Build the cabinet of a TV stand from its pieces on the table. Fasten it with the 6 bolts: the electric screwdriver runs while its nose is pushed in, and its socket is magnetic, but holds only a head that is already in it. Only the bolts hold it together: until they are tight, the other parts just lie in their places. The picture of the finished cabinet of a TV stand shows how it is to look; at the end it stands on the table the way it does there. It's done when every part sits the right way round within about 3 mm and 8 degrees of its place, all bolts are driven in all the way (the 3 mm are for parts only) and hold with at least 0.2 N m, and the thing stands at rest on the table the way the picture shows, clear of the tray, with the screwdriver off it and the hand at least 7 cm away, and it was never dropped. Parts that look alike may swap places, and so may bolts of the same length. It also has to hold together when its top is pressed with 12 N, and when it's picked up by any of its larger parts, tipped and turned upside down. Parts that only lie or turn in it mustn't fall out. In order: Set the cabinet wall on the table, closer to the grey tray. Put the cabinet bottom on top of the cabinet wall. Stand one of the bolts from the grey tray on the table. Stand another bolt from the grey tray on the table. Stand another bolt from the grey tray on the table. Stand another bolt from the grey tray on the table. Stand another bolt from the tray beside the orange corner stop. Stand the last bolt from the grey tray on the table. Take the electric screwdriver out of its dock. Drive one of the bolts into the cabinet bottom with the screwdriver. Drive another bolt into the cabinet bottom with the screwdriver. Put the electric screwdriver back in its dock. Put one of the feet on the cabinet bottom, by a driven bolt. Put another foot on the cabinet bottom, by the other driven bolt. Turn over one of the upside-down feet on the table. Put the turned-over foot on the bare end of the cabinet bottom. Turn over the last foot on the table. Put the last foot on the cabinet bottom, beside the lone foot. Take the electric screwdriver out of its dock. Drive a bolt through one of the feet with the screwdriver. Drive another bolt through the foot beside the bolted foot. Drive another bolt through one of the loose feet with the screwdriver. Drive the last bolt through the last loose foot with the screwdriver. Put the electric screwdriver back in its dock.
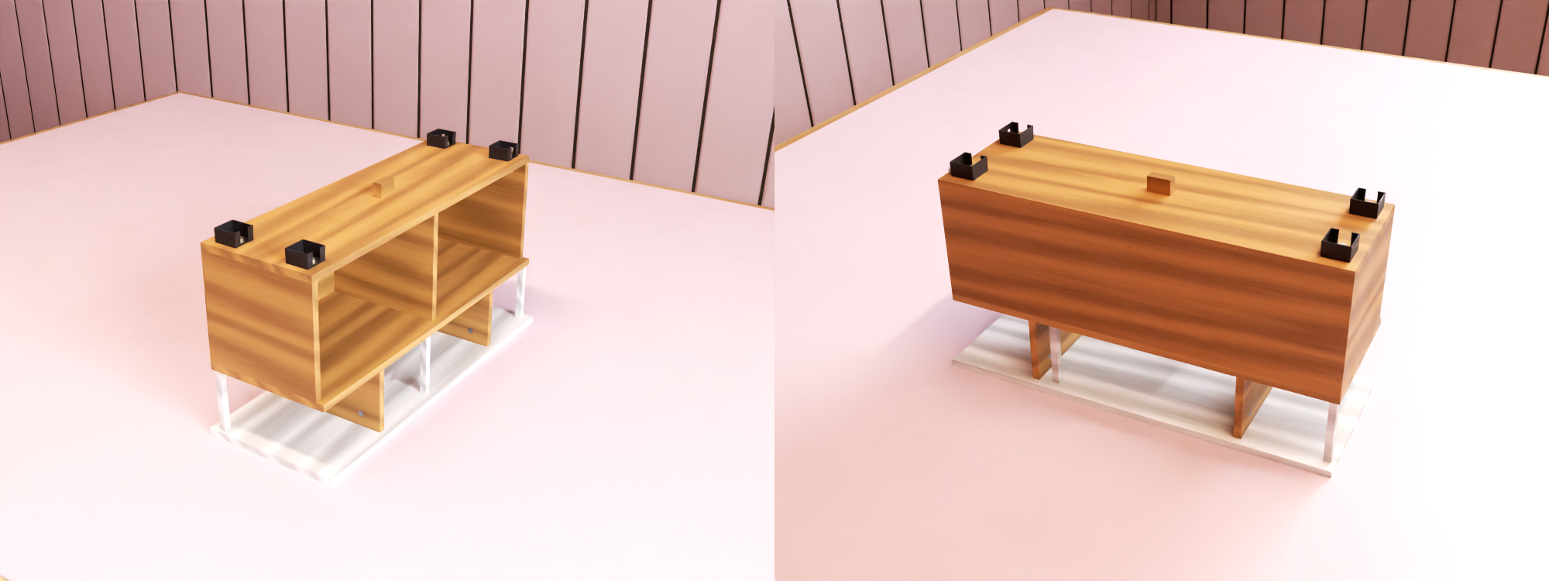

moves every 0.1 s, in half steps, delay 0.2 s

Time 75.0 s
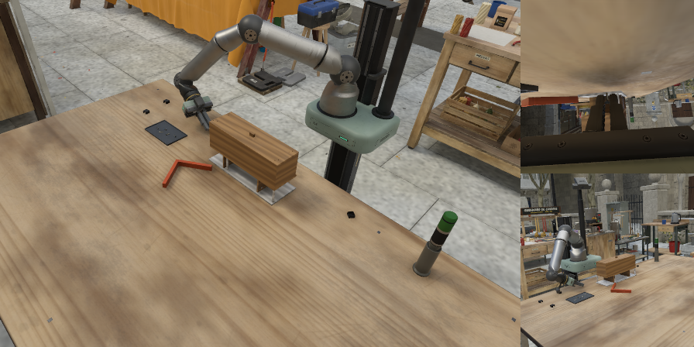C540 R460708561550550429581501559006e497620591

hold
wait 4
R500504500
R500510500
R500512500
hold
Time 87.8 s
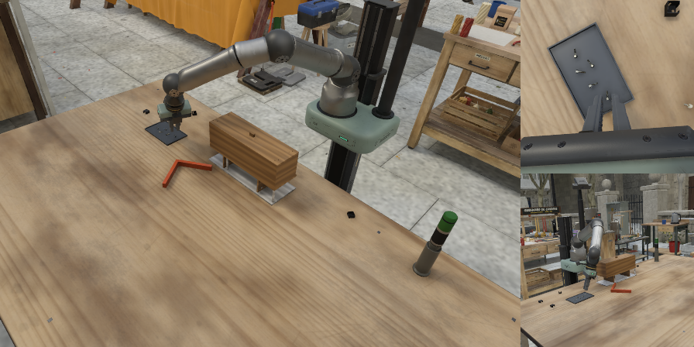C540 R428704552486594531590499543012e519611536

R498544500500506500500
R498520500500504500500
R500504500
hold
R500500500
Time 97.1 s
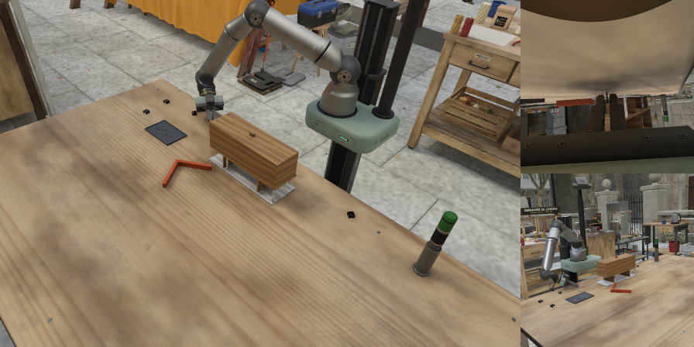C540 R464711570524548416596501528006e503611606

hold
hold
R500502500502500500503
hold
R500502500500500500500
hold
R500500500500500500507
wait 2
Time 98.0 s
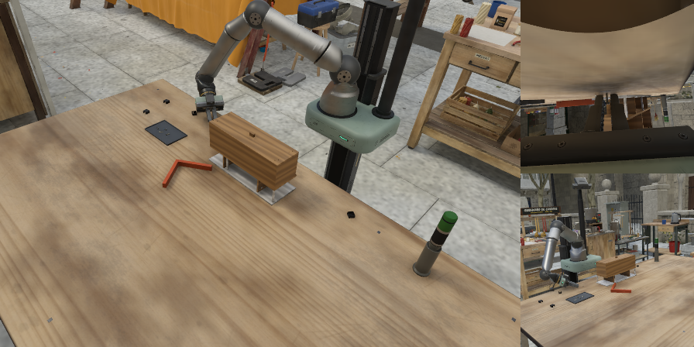C540 R464711570524548416596501527009e503611606

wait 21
R500498500
R500496500
R500492500
R498488500
R498482500502500500500
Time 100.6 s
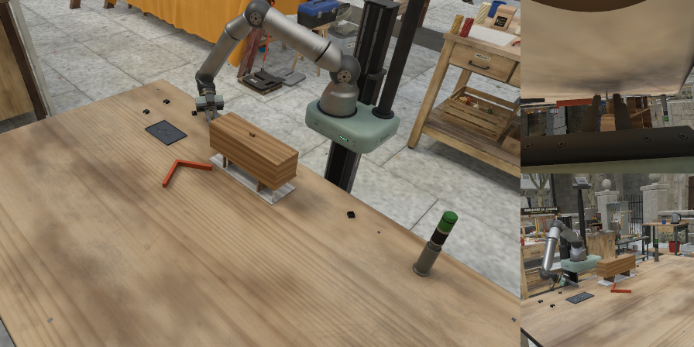C540 R464710570524548416596501527016e503611606

R494478499508500503500
R488478498518500505500
R480484497525500506500
R472488496535500509500
R466494497545500513503
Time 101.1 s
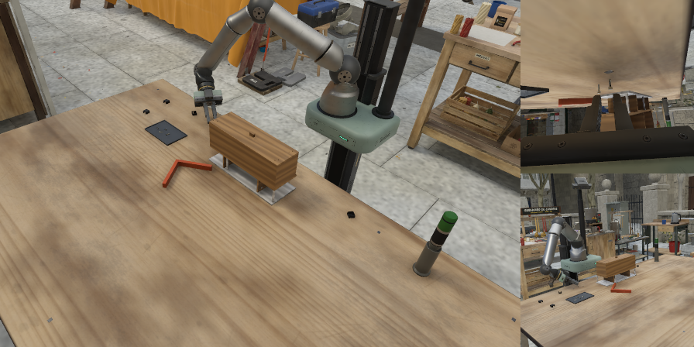C540 R462706570523555419596501527016e505605603

R460500498554498516500
R456504497558496517497
R456506497558494519500
R456506499556490518500
R457504502556484518497
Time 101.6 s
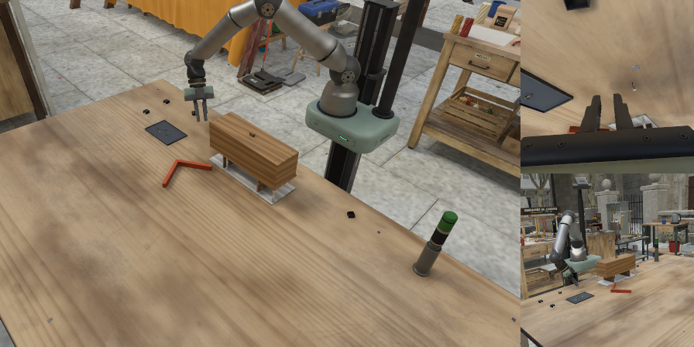C540 R451704569513589456595500530016e511595585

R455502501553480522500
R456500499551474524500
R454500499547470523497
R449500492539464522500
R443498489531460521500
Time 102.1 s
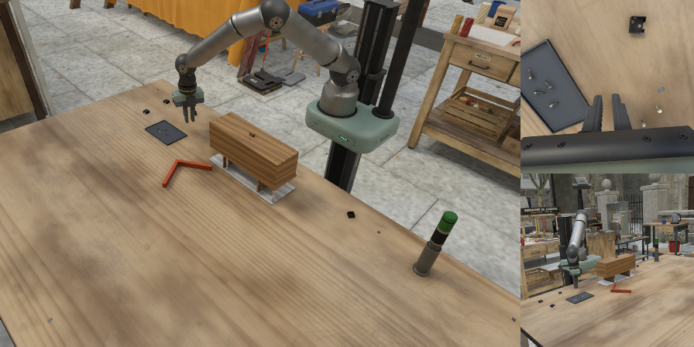C540 R439705569497600505588500548010e515596562

R440498485522458517500
R440498481514456512500
R448500484507460507500
R458500486503468505500
R471500492502478502500
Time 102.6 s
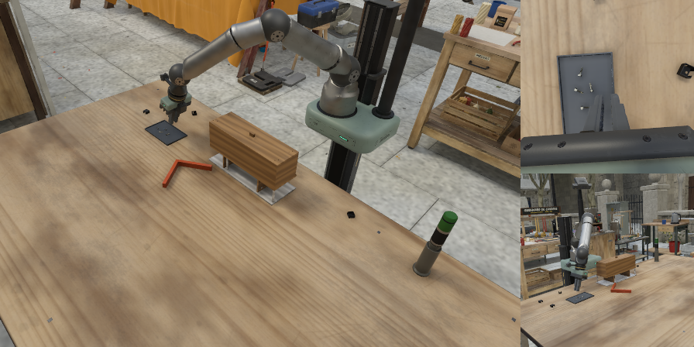C540 R423704565475594521563500578010e515601551

R481500493500486500500
R490500499500492500500
R498500498
hold
hold
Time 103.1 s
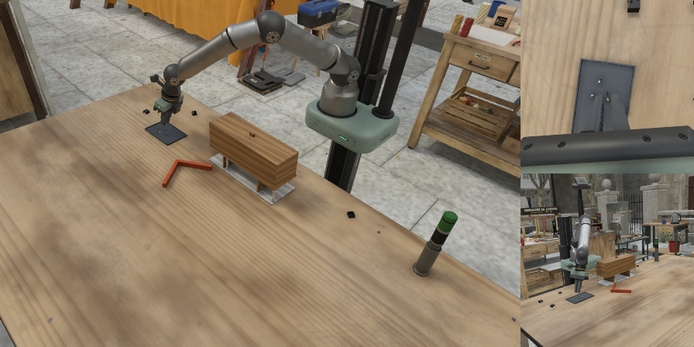C540 R417704563471594518550499587010e512604554

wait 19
R500502500
R500514500
R500536500
R500544502
R500528502
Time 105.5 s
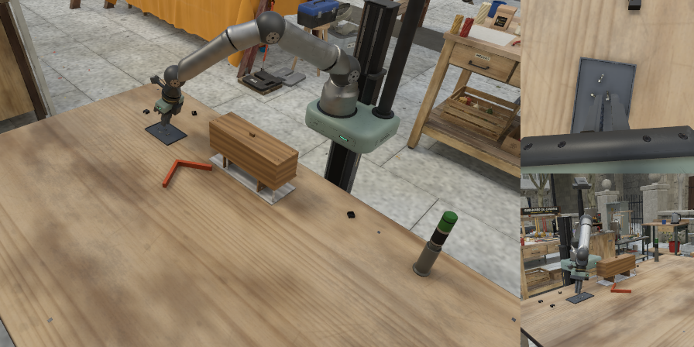C540 R417706563471594518550499587010e512604554

R500508500
hold
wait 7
R500502500498500500500
R500504500
R500506500
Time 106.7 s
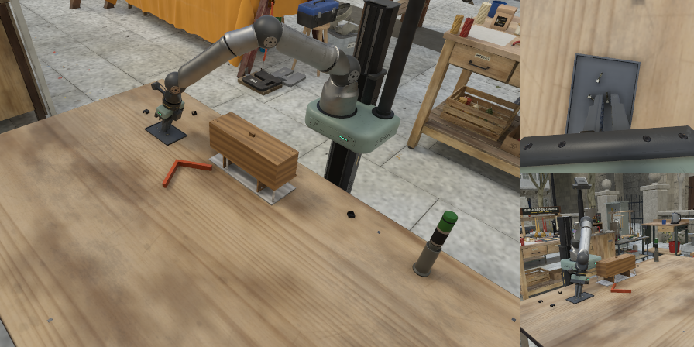C540 R417711563471594518550499587010e510608554

R500506500
R500506500
R500508500500500498497
R500506500500500498508
R500506500500500500497
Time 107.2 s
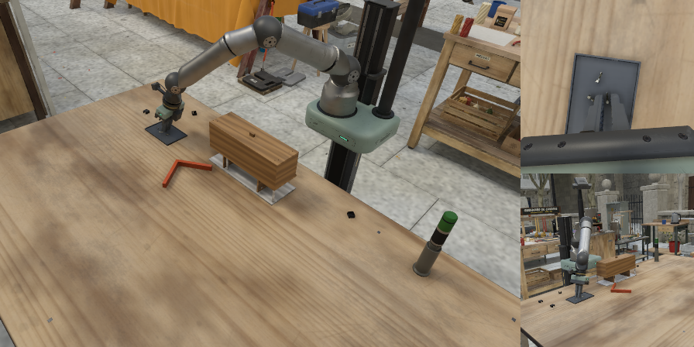C540 R417712563471594517550500587010e510608554

R500506500500500500497
hold
R500504500
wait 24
R500502500
R500498500
R502492498500502500500
R506482499500504502500
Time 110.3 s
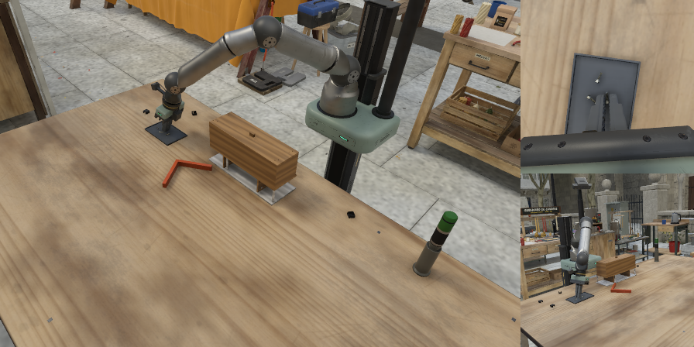C540 R417712563471594517550500587006e510608554

R514476502500508500500
R524474504499516496500
R534476501495522491500
R545482499488526484500
R549488497481528479500
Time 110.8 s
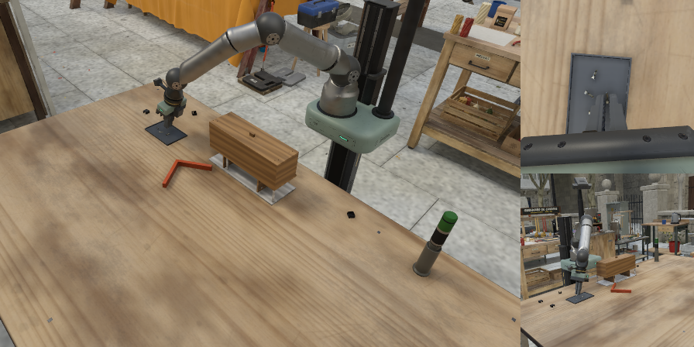C540 R419708563472594518554500584006e512604553

R551496496472526472500
R548502493465524466500
R542504492459520462500
R540504490453514461500
R538504489451510462500
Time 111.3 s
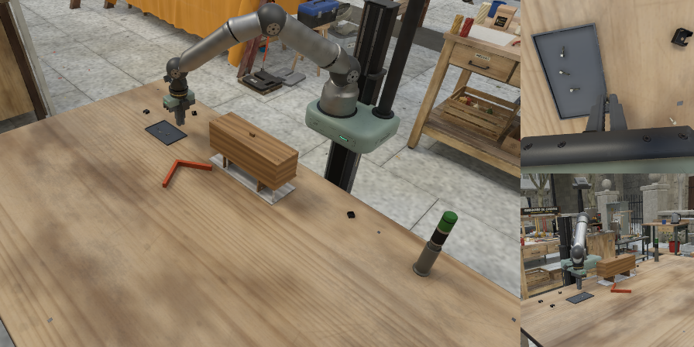C540 R433704562498600501575500566006e512600561

R536506489449508462500
R536508489449504462500
R535506493449502464500
R533504493452502467500
R529506494456500471500
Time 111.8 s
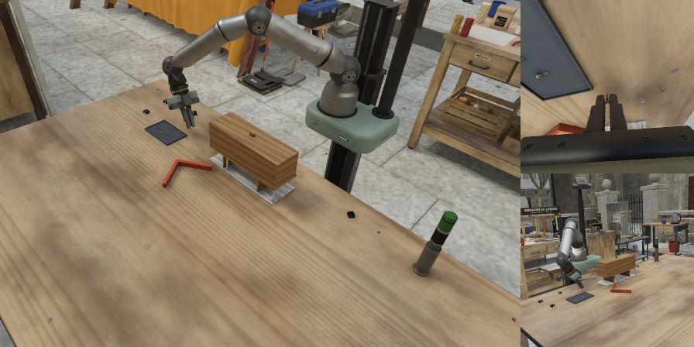C540 R443706560529588461581499559006e502609581

R523506495465500477500
R516508498472500482500
R510506498482500487500
R506506499491500493500
R502504498496500497500
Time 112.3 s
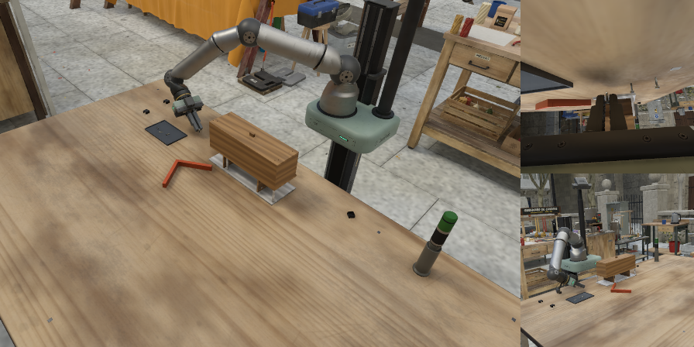C540 R451707558548556433581500558006e496625594

hold
hold
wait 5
R500504500
R502512498500500498500
R502514498
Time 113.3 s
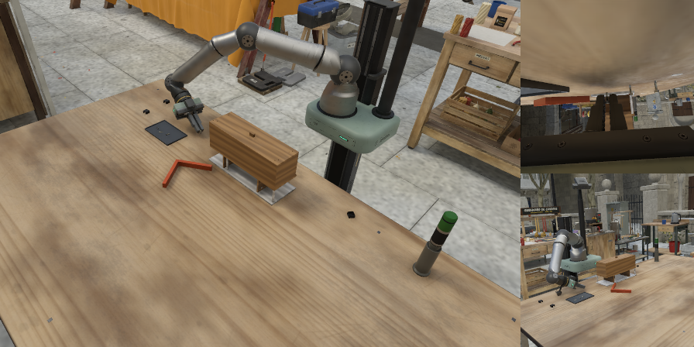C540 R452708558551549429581501559006e495627595

R500508498
hold
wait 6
R500502500
R500506500
R500506500
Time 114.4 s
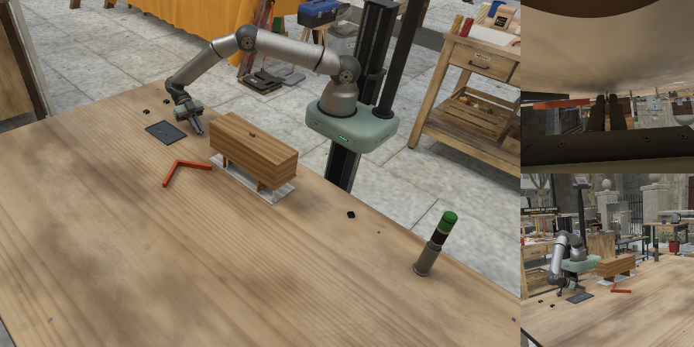C540 R452711558551548429581500559006e495629595

hold
hold
hold
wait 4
R500506500502500500504
hold
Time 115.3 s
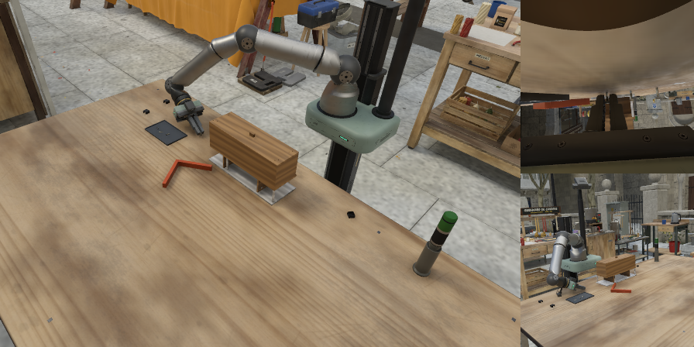C540 R452711558551548429581500559006e495630595

hold
hold
R500502500500500500506
hold
hold
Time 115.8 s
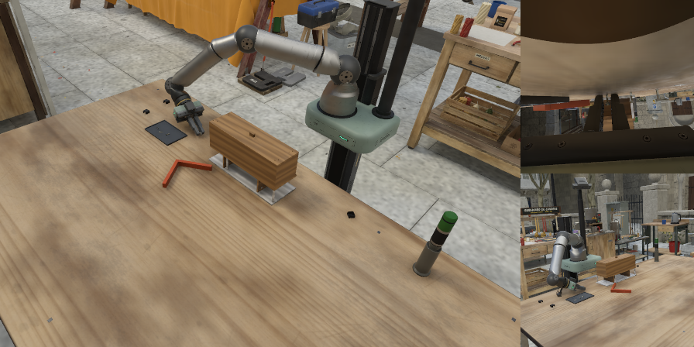C540 R452711558551548429581500559010e495630595

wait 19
R500500500
R500496500
R500492500
R500488498
R498482500500500502500
R494478499503500505500
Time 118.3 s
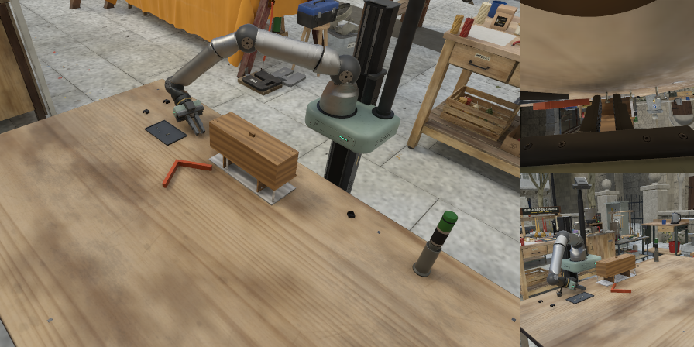C540 R452710558551548429581500559016e495629595

R484478502511502508500
R473480502520502513503
R463486503529502521500
R455494505537502526497
R444500508544504531500
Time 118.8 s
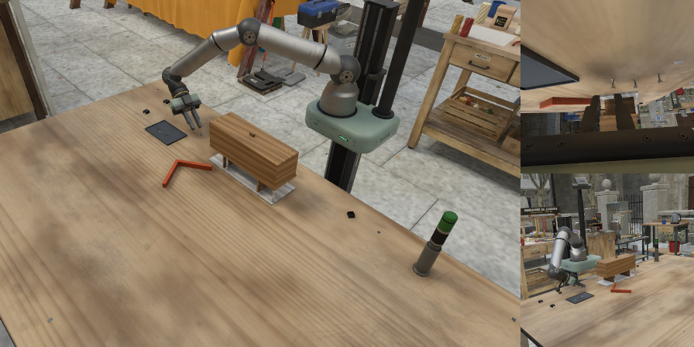C540 R447705558546560435582500558019e496623593

R438504509550504534500
R434504510552504534497
R431504512554504534500
R433504512554504534500
R433502512554504534500
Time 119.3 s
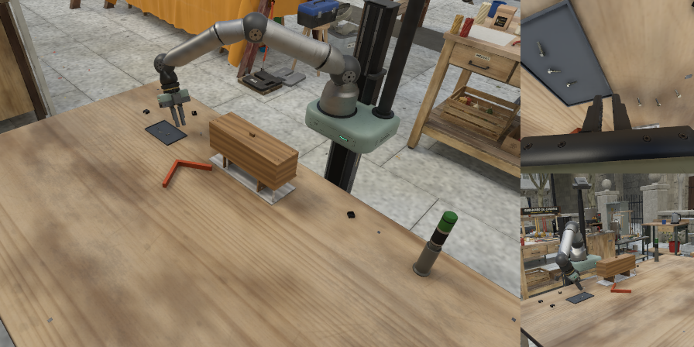C540 R433705560524590464583500555013e500614579

R435500515552506532500
R444498512548504529500
R452496509541502524503
R462498509532502519500
R473500506522502513500
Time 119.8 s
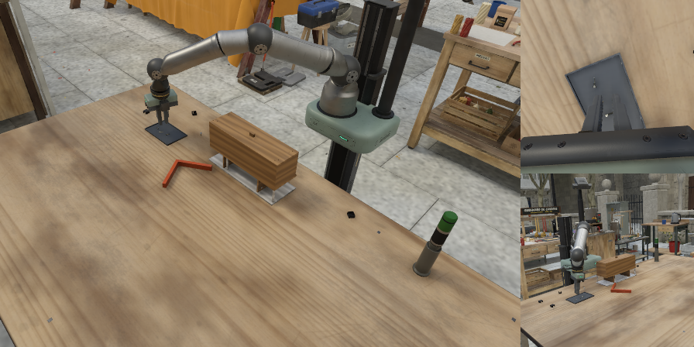C540 R414704563492599515586500551013e504616559

R485500504515502510497
R494500501
hold
hold
hold
